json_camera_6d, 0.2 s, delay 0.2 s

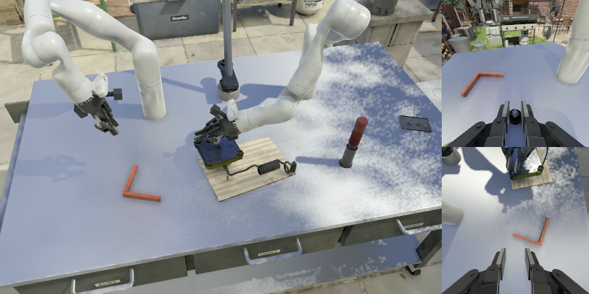R -343 -69 1172, 34 57 75, 20 73 -65, 31. L -68 -41 1298, -89 27 37, 7 -72 69, 19. Camera 1064, 0 -67 -74
{"right": {"position": [-0.343, -0.069, 1.172], "rotation": [0.920, -0.369, -0.132, 0.199, 0.731, -0.653], "gripper": 0.031}, "left": {"position": [-0.068, -0.041, 1.298], "rotation": [-0.459, -0.639, -0.617, 0.070, -0.719, 0.692], "gripper": 0.019}}

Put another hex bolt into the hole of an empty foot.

{"right": {"position": [-0.343, -0.069, 1.172], "rotation": [0.920, -0.368, -0.132, 0.199, 0.731, -0.653], "gripper": 0.031}, "left": {"position": [-0.033, -0.067, 1.264], "rotation": [-0.502, -0.609, -0.614, 0.029, -0.721, 0.692], "gripper": 0.013}}
